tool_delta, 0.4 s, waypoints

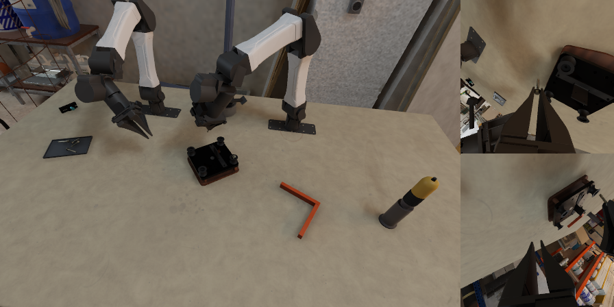R -267 506 563, 60 66 -46, 80 -43 43, 12. L -64 503 604, -49 86 13, 44 38 -81, 10. Camera 618, 1 73 69, 100 -1 0

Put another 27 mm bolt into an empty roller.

R496431476525506519500 L513511486474505512490
